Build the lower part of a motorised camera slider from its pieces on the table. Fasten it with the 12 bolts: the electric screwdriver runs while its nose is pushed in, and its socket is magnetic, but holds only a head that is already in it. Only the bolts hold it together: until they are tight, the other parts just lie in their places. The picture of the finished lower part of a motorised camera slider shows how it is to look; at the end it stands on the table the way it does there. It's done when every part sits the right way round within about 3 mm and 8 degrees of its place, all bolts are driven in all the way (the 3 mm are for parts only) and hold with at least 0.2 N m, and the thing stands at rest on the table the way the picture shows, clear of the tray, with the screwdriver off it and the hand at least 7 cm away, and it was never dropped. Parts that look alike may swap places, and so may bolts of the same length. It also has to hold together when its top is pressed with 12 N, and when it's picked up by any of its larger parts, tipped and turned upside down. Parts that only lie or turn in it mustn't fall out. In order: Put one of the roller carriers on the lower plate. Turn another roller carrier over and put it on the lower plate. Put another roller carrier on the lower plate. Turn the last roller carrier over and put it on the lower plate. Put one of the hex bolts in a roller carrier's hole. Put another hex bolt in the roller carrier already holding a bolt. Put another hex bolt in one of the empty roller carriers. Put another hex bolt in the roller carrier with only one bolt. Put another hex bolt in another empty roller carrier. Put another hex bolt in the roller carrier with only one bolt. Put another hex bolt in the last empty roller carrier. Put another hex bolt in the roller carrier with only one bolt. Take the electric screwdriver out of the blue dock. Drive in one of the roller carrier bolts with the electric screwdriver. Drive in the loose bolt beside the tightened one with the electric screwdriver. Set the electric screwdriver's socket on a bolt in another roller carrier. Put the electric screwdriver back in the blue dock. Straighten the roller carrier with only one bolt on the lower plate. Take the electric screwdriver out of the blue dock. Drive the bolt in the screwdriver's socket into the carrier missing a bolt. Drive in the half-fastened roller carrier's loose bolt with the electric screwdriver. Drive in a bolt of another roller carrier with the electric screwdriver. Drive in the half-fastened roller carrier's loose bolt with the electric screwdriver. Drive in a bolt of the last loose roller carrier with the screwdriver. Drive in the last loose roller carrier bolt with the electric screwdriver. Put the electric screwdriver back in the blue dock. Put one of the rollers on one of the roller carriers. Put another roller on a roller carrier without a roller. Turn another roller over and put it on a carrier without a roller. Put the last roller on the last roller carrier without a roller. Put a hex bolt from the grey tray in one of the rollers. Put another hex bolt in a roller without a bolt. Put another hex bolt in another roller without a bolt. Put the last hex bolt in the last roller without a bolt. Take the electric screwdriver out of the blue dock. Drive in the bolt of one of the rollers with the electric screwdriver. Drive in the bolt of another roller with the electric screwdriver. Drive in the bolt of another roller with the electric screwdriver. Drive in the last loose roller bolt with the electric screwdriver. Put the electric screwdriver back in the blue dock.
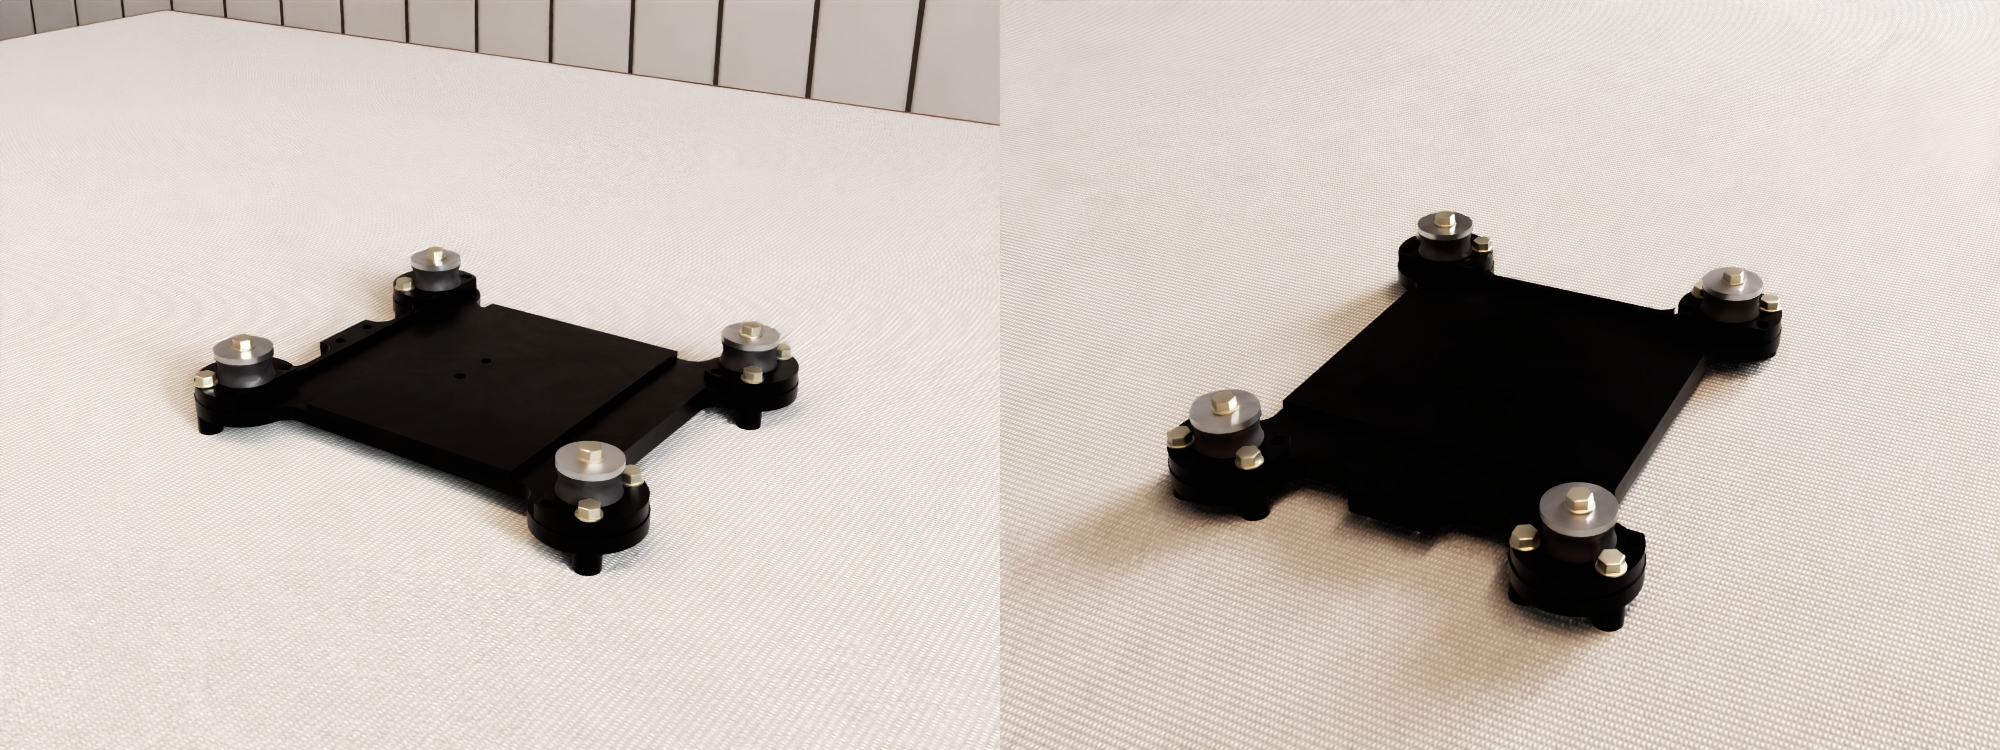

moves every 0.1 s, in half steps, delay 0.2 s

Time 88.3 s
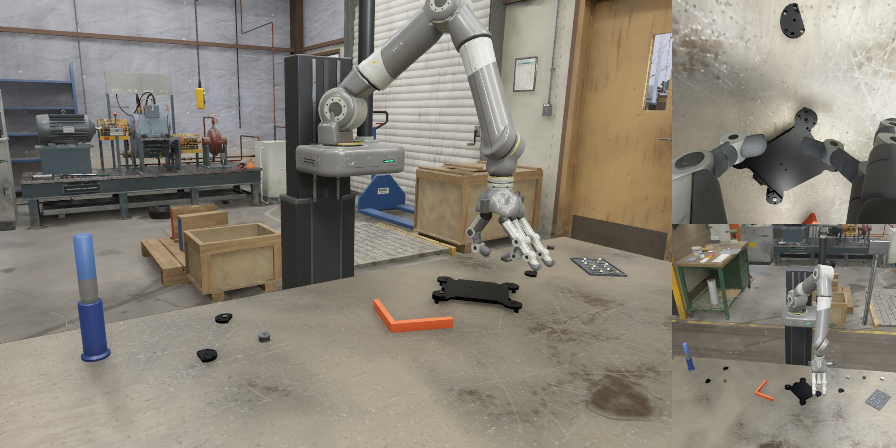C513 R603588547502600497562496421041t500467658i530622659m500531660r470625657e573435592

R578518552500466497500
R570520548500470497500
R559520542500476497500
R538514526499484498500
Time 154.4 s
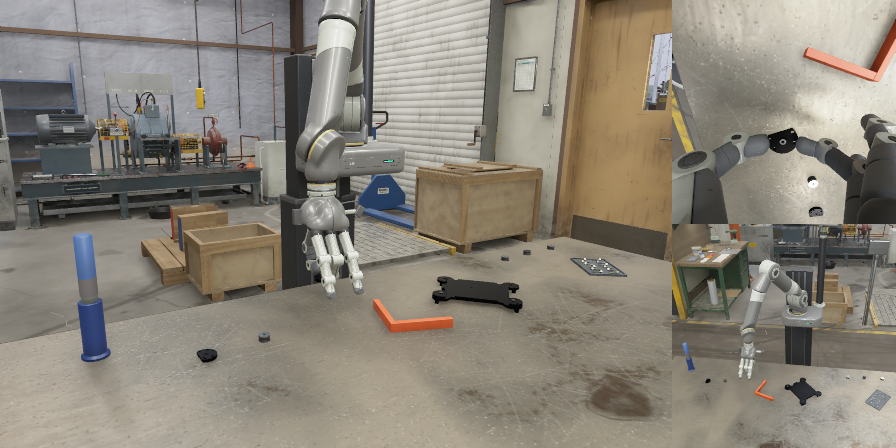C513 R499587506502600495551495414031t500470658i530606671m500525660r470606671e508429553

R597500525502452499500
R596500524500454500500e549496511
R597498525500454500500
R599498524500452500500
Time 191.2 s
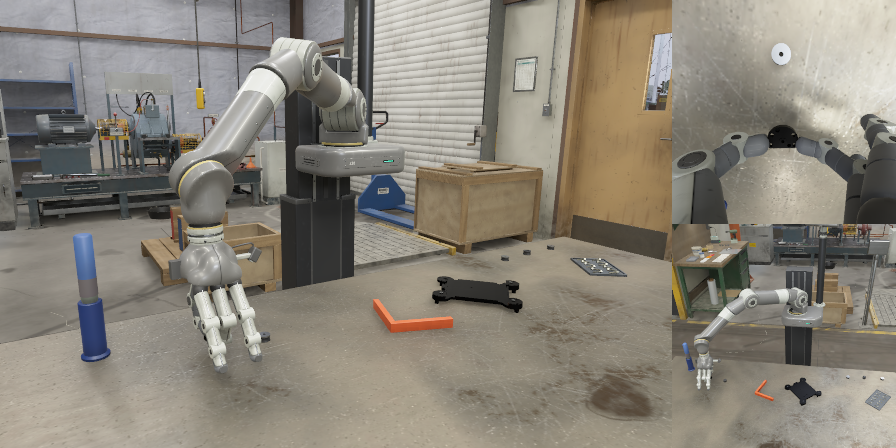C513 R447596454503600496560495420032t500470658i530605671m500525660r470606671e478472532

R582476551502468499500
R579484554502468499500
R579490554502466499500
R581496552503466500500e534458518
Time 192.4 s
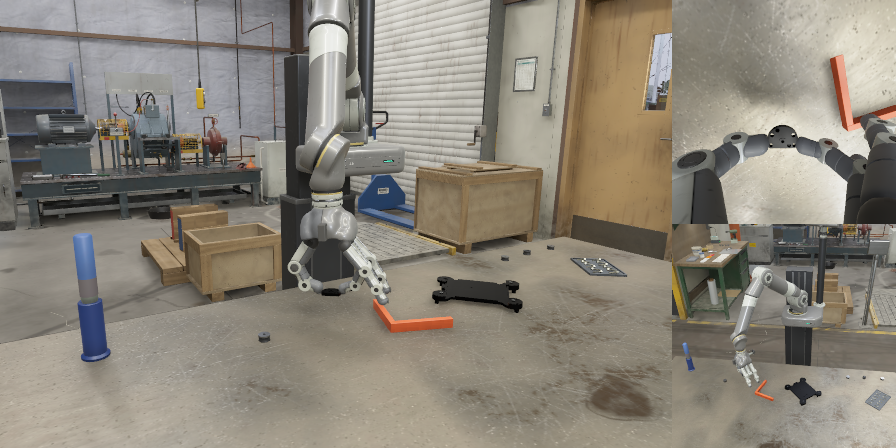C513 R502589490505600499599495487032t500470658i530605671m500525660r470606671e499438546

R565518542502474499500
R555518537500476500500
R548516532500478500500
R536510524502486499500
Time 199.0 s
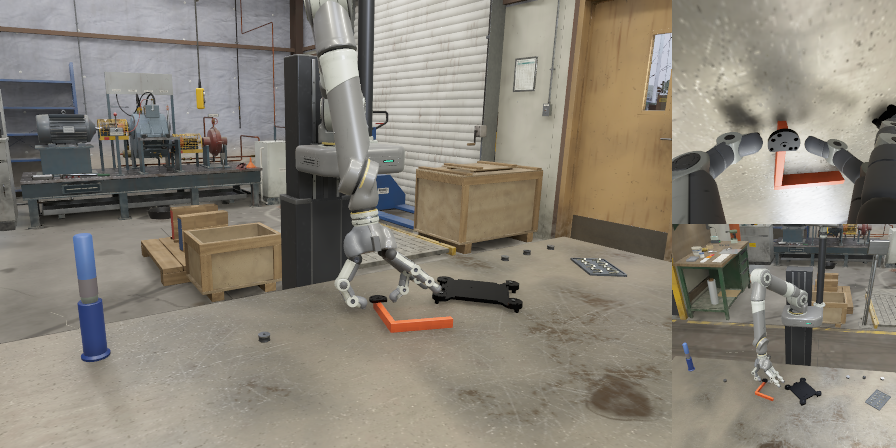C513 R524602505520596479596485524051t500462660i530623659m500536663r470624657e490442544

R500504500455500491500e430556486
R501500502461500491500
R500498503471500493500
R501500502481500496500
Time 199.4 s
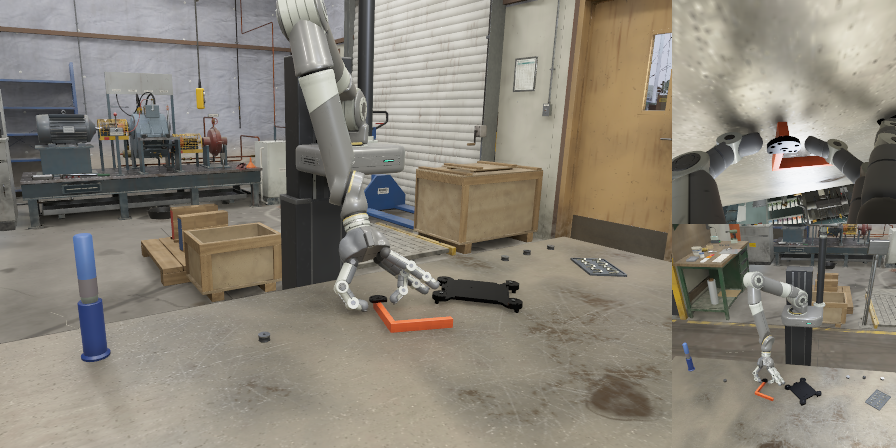C513 R524603505527583451595486528051t500462660i530623659m500536663r470624657e476452541

hold
hold
hold
hold
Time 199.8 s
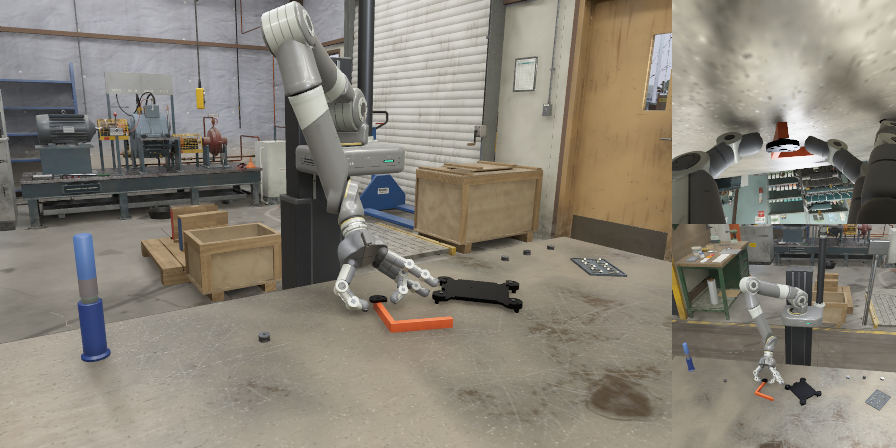C513 R525603505529576441595487530051t500462660i530623659m500536663r470624657e473457540

hold
hold
hold
R499498498
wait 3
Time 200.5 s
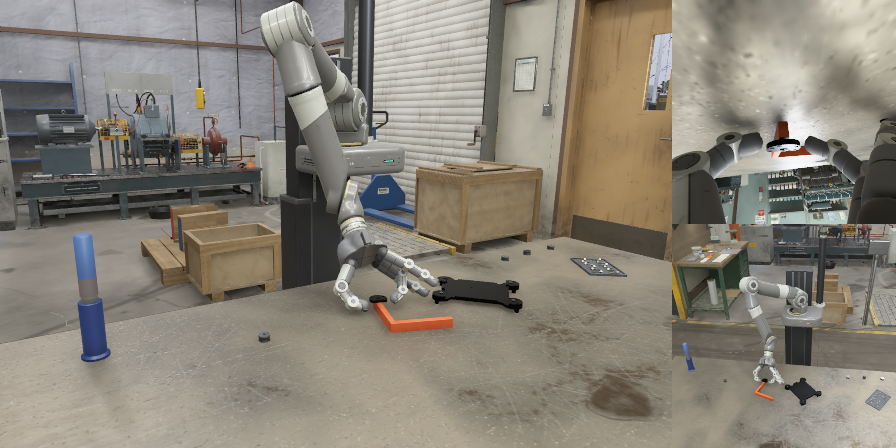C513 R524602505529576441595487530051t500462660i530623659m500536663r470624657e473457540

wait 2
Rt500505497i500502498m500495497
Rt500508498m500493498
Rt500502499i500500499m500497499r500497502
Rt500501498i500498501m500498498r500494505
Rt500500499i500497502r500493505
Rt500501499i500499501r500495504
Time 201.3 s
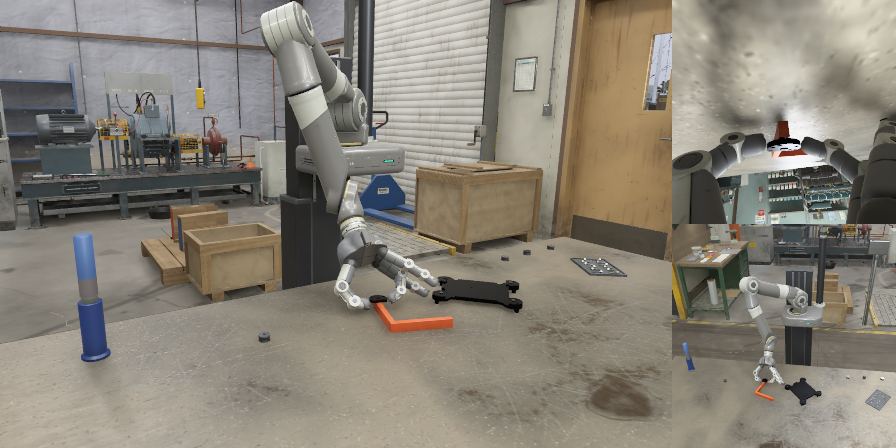C513 R524602505529576441595487530041t500467659i530621660m500531661r470624658e473457540

Rt500504500m500496500r500495504
Ri500503498
Ri500501499m500497500r500496503
Rr500495504
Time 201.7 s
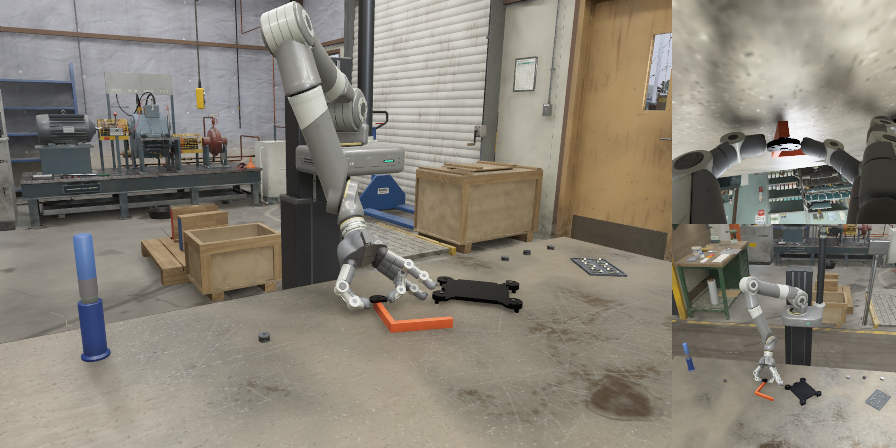C513 R524602505529576441595487530038t500468657i530616664m500529659r470616663e473457540

hold
Ri500498501m500497499
Ri500497502
Ri500497502
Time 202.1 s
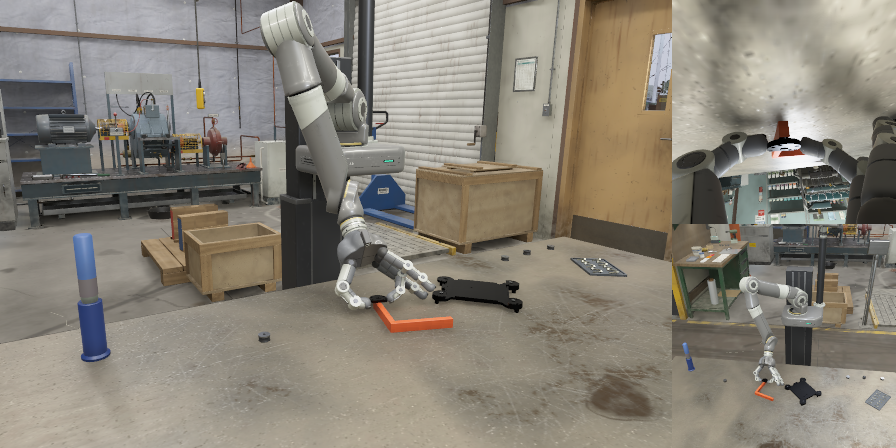C513 R524602505529576441595487530037t500469658i530616664m500529660r470611667e473456540

Ri500496503
R500500500503500500500
R502494499515500503500
R500488497528500505500
R500488497538500507500t500502499
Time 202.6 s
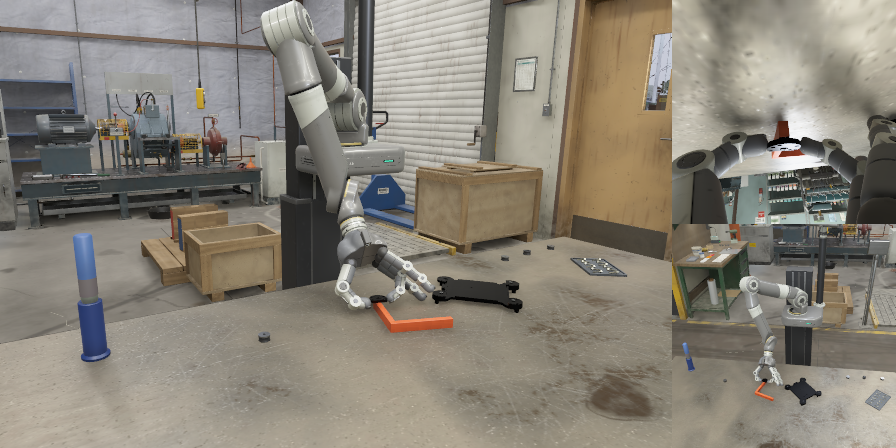C513 R524602505528579445595487529037t500469658i530611668m500529660r470611668e475453541

R500490500542500509500
R500492500545500509500
R502496499547500510500
R502498499547500510500i500500499
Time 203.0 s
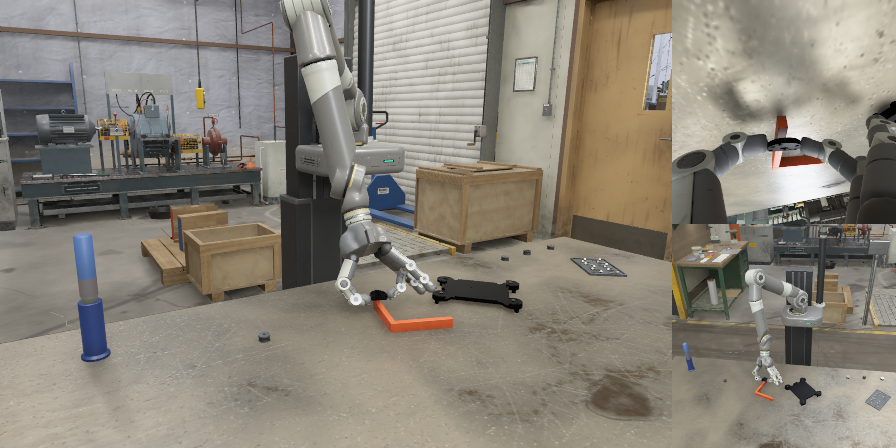C513 R524600505524591467595484526037t500469658i530611668m500529660r470611668e483444544

R500498497546500511500
R499498498546500511500e554520478
R499500498547500510500
R502500499549500511500
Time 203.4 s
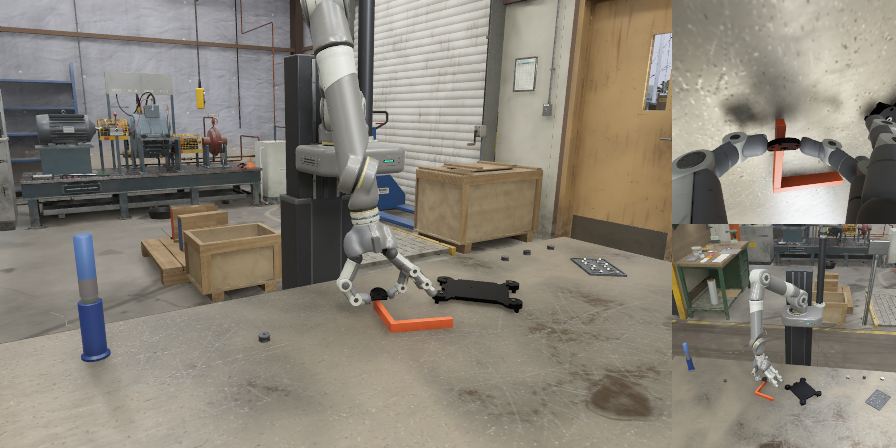C513 R524600506516599504597483519037t500469658i530610668m500529660r470611668e496443542

R499500498549500511500i500500501
R502502499549500511500
R500502500549500511500
R500502500547500510500
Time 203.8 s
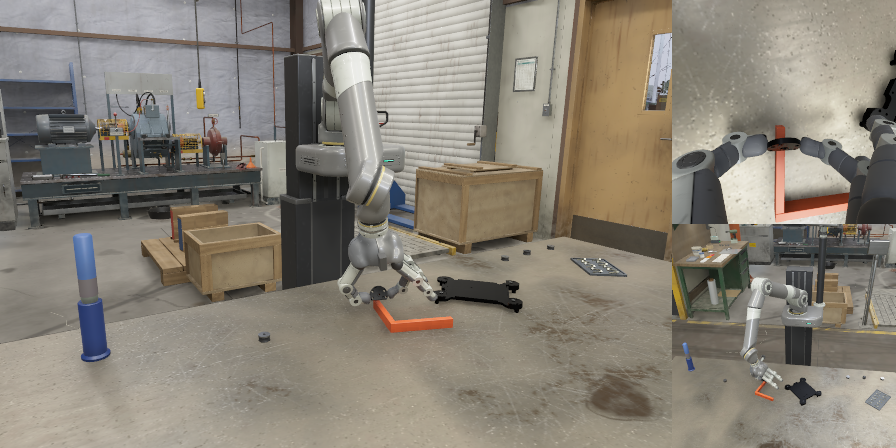C513 R524600506510593535598484514037t500469658i530611667m500529660r470611668e502451537

R500502500546500511500
R498504501545500509500i500500499
R498508501542500509500
R500510500529500507500
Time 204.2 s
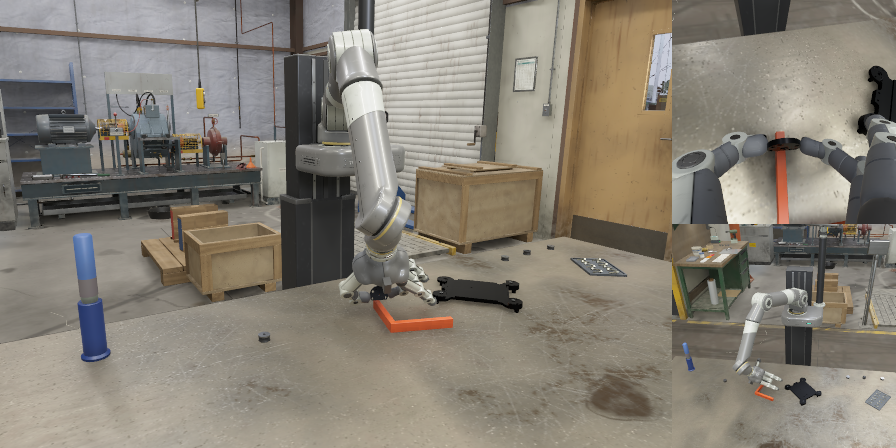C513 R524599507504574568599487509036t500469658i530610668m500529660r470611668e510477527

R501510502514500504500i500501500
R500506503507500502500
hold
hold
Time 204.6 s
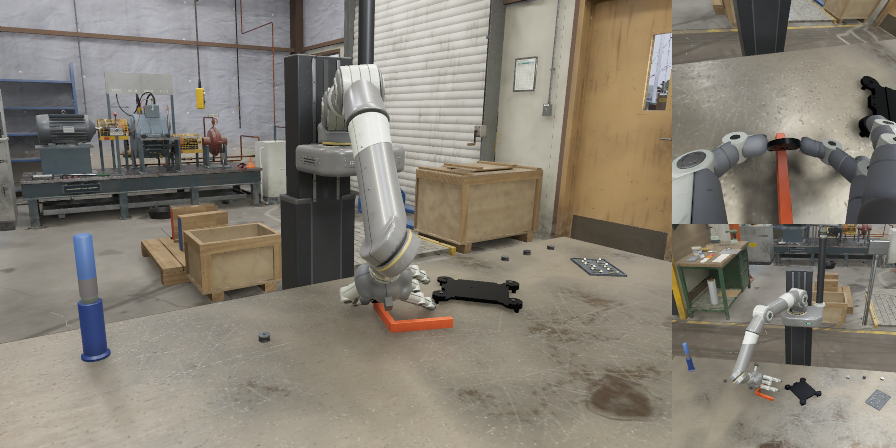C513 R524601507502563577599489507036t500469657i530611667m500529660r470611668e512490525

hold
Rt500501500
Rm500499500
Rt500499500m500501500
Rt500498500m500502500
Rt500496500m500503500
Rt500495500m500504500
Rt500495502i500506496m500505502r500506496
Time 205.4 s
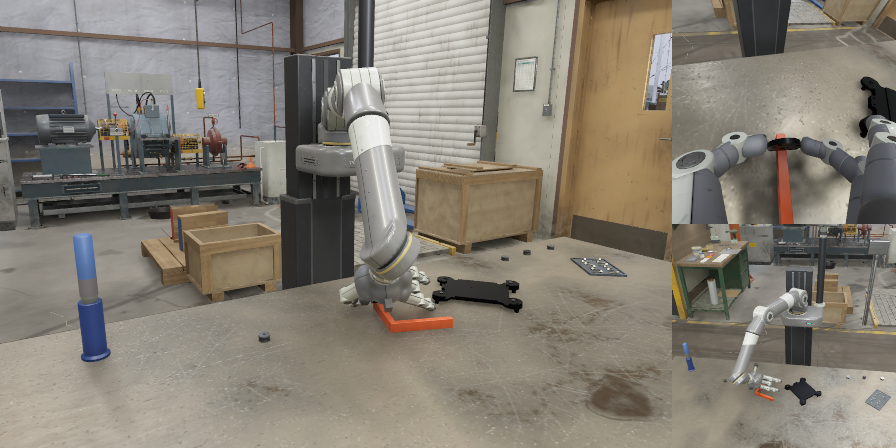C513 R524601507501563578599489507038t500468658i530611668m500530660r470611668e512490525

Ri500509493r500510493
Rt500497502i500510492m500503502r500511492
Rr500508493
Rt500499501i500508493
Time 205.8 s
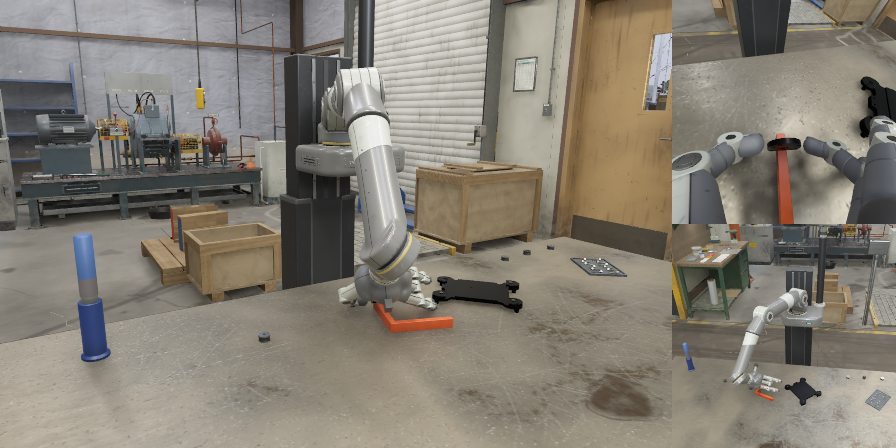C513 R524601507501563578599489507049t500463659i530617664m500535661r470618663e512490525

Ri500505496r500504496
Ri500505496r500503497
Ri500503497
R500498500490500498500
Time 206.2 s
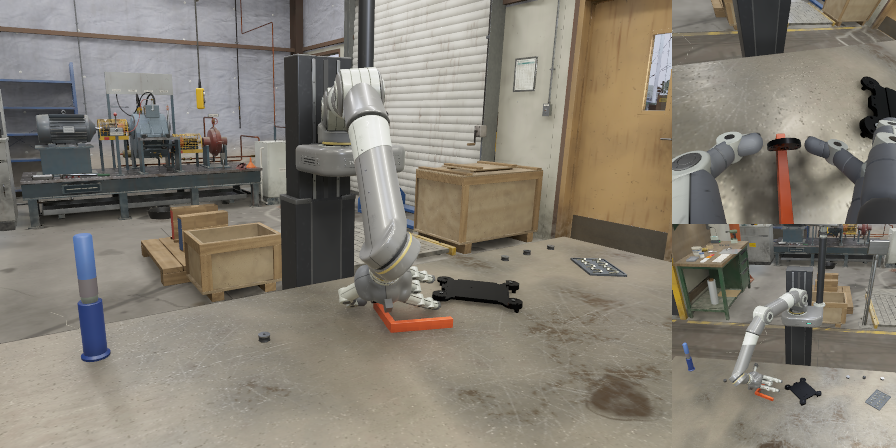C513 R524601507501563578599489507051t500462660i530622659m500536662r470620661e512490525

R500498500474500494500i500502498r500503497
R500498500462500493500i500504496
R500498500457500492500r500503497
R502498499455500491500r500503497
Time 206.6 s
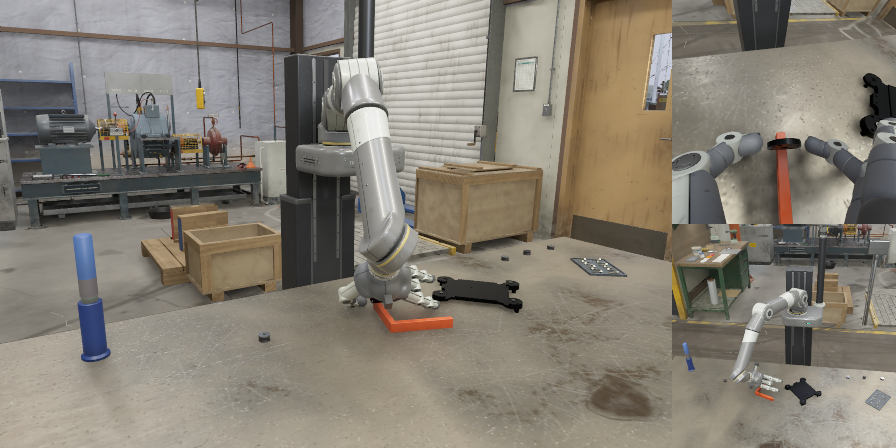C513 R524601507503570572599488508051t500462660i530621660m500536662r470619662e510482526

R500498500454500489500r500503497
R500498500453500490500i500503497
R500496500453502490500r500505496
R499498498451500489500r500506495
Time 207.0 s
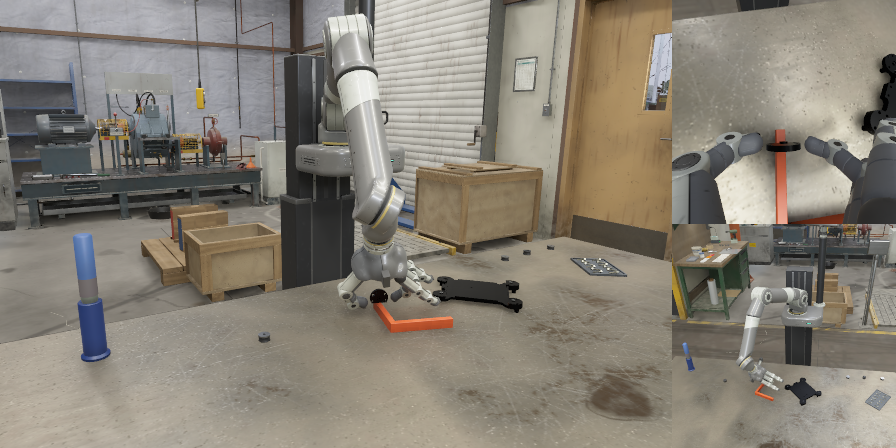C513 R524602507508589545598485513051t500462660i530622660m500536662r470616664e505460532

R499500498451500489500
R499500498453500490500r500505496
R499500498453500490500i500503497r500505496
R500500500453498490500r500505496
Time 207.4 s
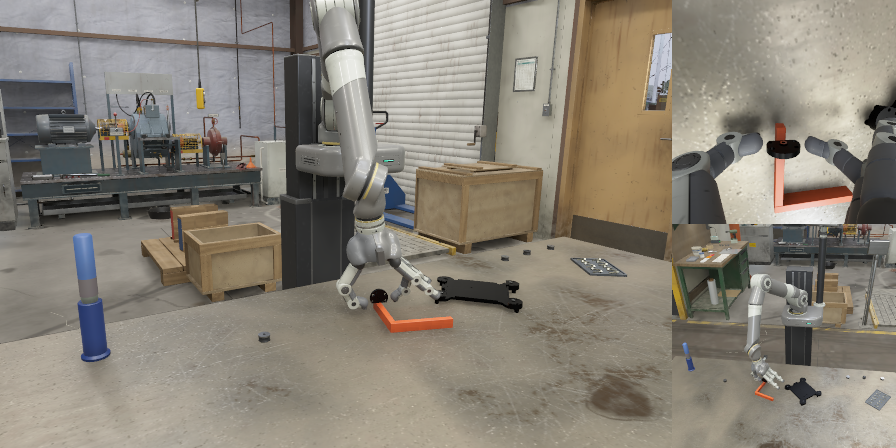C513 R524602506516599507597483518051t500462660i530621660m500536662r470619662e496444542

R497500500454498492500r500503497
R500500500455500491500i500503497
R502502499454500489500r500502498e432534494
R500502500454498489500i500503497e422554488
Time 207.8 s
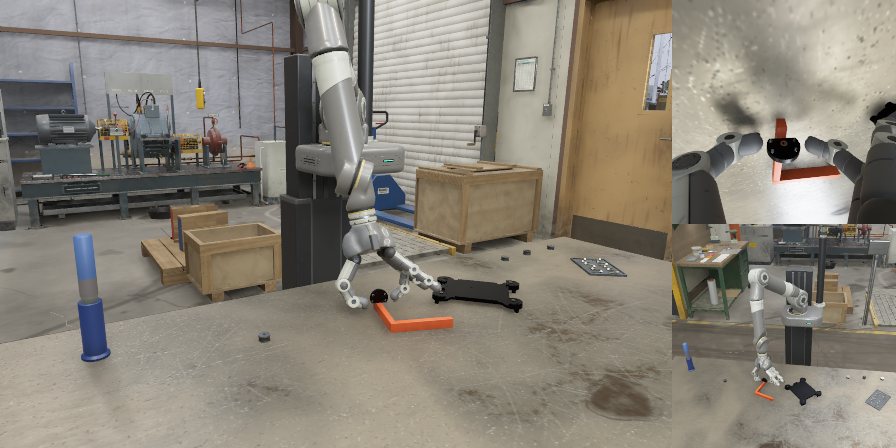C513 R524601505521595477596485524051t500462660i530620661m500536662r470623659e489442544

R500502500454498489500i500503497e402576489
R500502500454500489500i500503497e390598491
R499502498459500492500i500503497e408598494
R502502499466500494500i500503497
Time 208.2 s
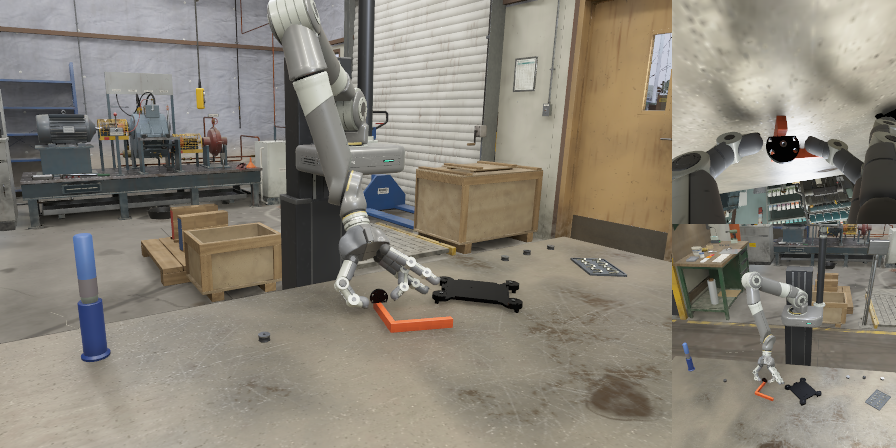C513 R525601504528580447595486529051t500462660i530618663m500536662r470625657e473452543

R502504499478500495500i500504496
hold
Ri500506495
hold
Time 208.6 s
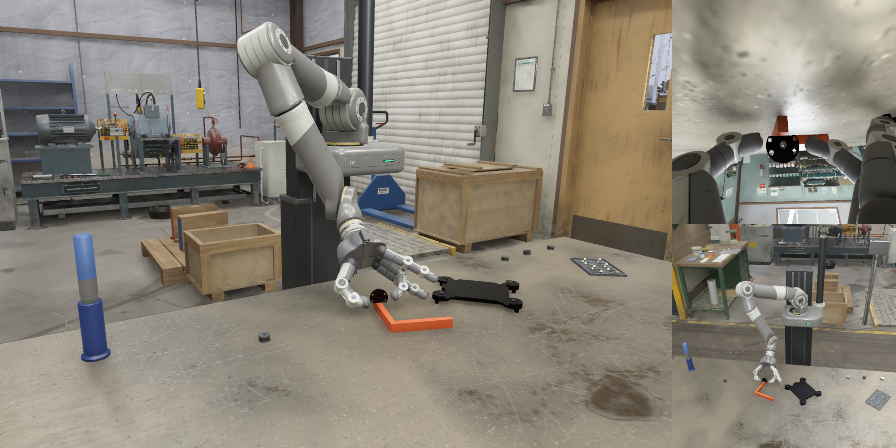C513 R525600504530564430594489531051t500462660i530615665m500536662r470625657e459468542

hold
Ri500505496
Ri500505496
Rt500506498i500506494m500494498
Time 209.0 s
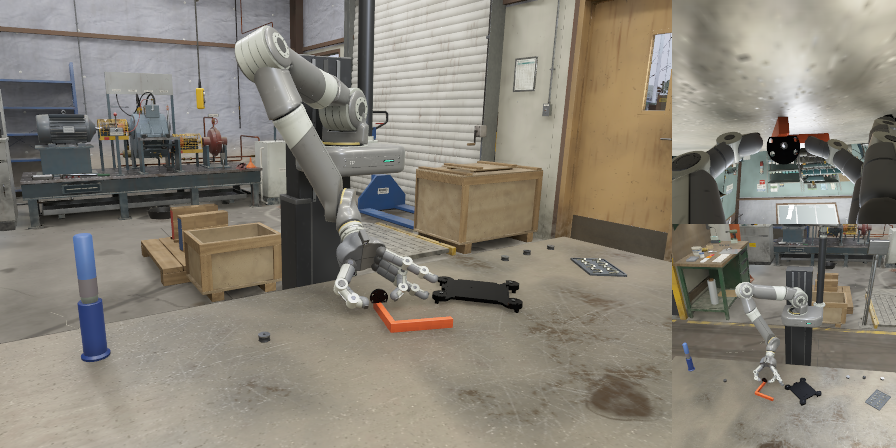C513 R525601504531564429594489531051t500462660i530618663m500536662r470625657e459469542

Rt500504499m500497500
Rt500502499i500501499m500497499r500497503
Rt500501498i500499500m500498498r500493506
Rt500501498i500499501
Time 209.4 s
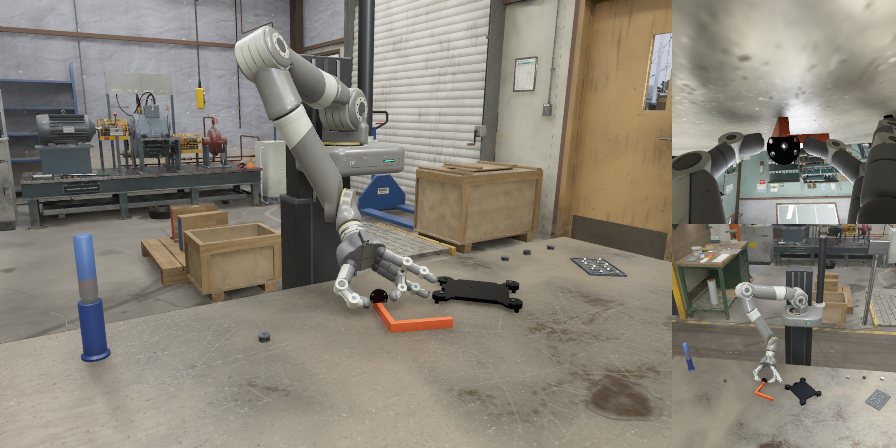C513 R525601504531564429594489531044t500465659i530620661m500533661r470625657e459469542

Ri500499501
Rt500503500m500497500r500495504
Rt500503500m500497500r500495504
Rt500503500i500499500
